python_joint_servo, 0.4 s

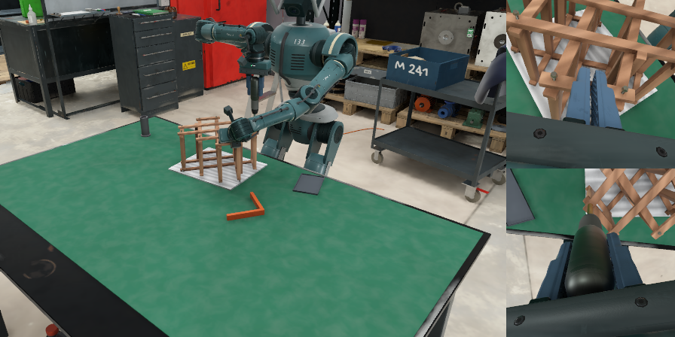R joints 105 6 -88 90 105 -94 66, 392 57 334, 0 0 -100, 33 -94 0, 34. L joints 68 8 -51 26 105 -104 74, 538 53 186, -47 -72 -52, -84 55 -1, 4. Torso joints 421. Base. Camera 1646 1099 821, -69 -58 -44, -64 76 1
right.servo_j([1.832, 0.102, -1.530, 1.574, 1.839, -1.636, 1.149])
right.gripper.move(0.034)
left.servo_j([1.192, 0.131, -0.893, 0.454, 1.834, -1.821, 1.294])
left.gripper.move(0.004)
torso.move(0.421)
base.move(0.000, 0.000, 0.000)

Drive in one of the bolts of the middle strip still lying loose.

right.servo_j([1.826, 0.100, -1.536, 1.574, 1.834, -1.633, 1.150])
right.gripper.move(0.000)
left.servo_j([1.194, 0.124, -0.900, 0.434, 1.824, -1.818, 1.283])
left.gripper.move(0.007)
